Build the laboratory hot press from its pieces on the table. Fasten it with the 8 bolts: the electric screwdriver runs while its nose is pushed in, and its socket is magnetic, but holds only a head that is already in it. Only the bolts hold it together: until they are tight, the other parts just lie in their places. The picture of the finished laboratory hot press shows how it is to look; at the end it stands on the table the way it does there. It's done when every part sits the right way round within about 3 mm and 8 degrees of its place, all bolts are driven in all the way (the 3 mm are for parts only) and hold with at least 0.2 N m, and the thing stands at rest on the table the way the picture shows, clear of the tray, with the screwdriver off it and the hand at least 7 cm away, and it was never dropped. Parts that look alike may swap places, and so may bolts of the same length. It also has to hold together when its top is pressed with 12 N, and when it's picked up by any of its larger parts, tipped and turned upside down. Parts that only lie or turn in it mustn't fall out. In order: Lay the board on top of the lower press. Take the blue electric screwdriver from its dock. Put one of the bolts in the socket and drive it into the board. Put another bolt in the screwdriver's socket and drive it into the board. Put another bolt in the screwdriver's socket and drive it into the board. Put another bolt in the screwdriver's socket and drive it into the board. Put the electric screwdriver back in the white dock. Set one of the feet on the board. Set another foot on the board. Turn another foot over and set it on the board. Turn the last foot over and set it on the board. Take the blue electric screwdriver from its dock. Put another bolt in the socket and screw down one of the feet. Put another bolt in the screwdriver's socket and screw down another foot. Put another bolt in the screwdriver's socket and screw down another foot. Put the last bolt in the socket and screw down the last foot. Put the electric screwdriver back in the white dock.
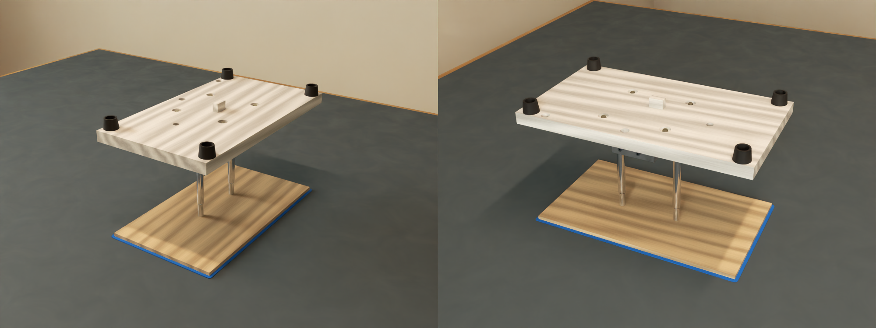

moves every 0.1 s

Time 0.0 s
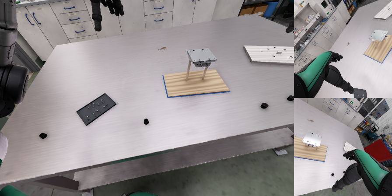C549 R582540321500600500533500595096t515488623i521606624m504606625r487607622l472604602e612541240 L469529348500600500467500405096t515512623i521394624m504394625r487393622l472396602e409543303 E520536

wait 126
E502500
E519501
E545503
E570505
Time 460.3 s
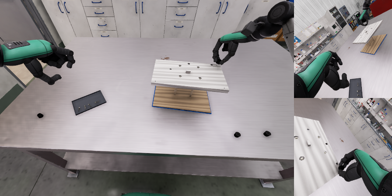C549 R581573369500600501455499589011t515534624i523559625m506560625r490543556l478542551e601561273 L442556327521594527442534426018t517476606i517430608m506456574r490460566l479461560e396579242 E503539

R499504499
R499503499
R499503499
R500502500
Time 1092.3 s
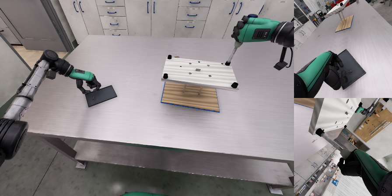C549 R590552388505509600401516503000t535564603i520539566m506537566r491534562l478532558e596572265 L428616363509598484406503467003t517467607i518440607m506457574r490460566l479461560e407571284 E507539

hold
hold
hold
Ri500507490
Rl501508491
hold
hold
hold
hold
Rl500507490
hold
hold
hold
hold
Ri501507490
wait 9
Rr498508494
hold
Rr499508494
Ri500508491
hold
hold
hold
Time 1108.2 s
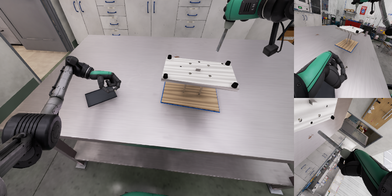C549 R572534381536516592407513534000t535564603i521539566m506537566r491534562l478533558e597569266 L462606354549562439418509443000t518459605i519447607m507455563r490457556l478458551e425576289 E507539

R456498482497519504500e471514512 L528491495484494492500
R455500481498519504500m499508495 L529491495484494493500
R455500480498520504500r498508495 L529490494483494493500
R455501479498520504500l500507490 L529491493483495493500
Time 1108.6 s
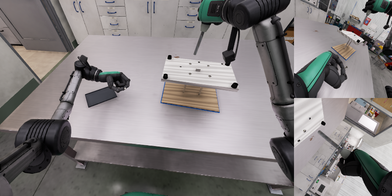C549 R554534373558521578419509558000t535564603i520539566m505537566r490534562l478533559e584575272 L474601352560541431424501435000t518459605i519447607m507455563r490457556l478458551e430580287 E507539

R455501478498520504500 L529491494483495493500
R454504477498520504500e463496518 L529491494483494493500e507514490
R454507477498519504500r499508494e473486520 L528491494484494493500e500514487
R457514477498519504500e476485517 L524492494487494493500
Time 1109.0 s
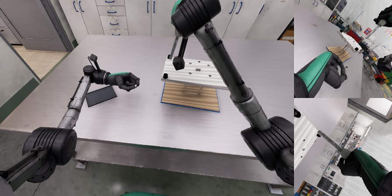C549 R536537363576526559437506578000t535564603i520539566m505537566r490534562l478533559e569573279 L487597349569518429429492430000t518459605i519447607m507455563r490457556l478458551e433585283 E507539

R461521477499519504500i500508490 L521493495489495493500e503512488
R465529479499517504500 L516495495492496494500
R468533481499515503500 L511496496494496496500
R474531484500514503500 Le499503494
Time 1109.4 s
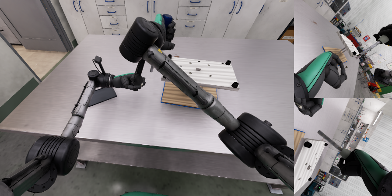C549 R522549353587530540457504590000t535564603i520539566m505537566r490534562l478533559e556573281 L493594347574505433433489426000t518459605i519447607m507455563r490457556l478458551e435589279 E507539

R481527486500512503500r500509494e483501499 L502499499
R488521491500508502500e494496502
R494516496500505501500
R497511498m500508495e499499500
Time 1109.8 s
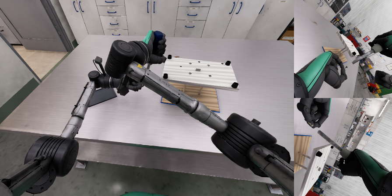C549 R517558350590531530468503595000t535564603i520539566m505537566r491534562l478533559e552573281 L493594347574505433433489426000t518459605i519447607m507455563r490457556l478458551e434589278 E507539

R497510499499501501500
Re502498501
hold
hold
